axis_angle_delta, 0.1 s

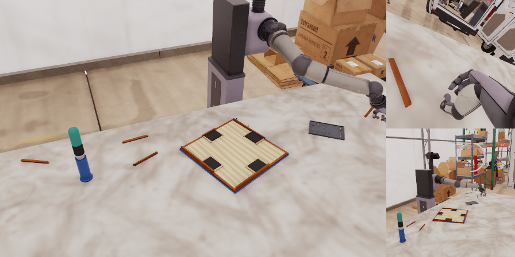R 343 -651 28, 10 25 -96, 77 -63 -8, 5, tips 14 27 90, 15 52 91, 6 37 62, -8 34 55. Base. Camera -847 -1494 914, 27 74 -61, 94 -35 0

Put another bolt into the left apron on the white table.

position: 0.2 0.0 -0.1; rotation: 0.22 0.96 -0.18 0.1; gripper: 0.5; thumb: 0.0 0.1 0.0; index: 0.0 0.0 0.0; middle: 0.0 0.0 0.0; ring: 0.0 0.0 0.0
base: -0.6 0.0 0.0
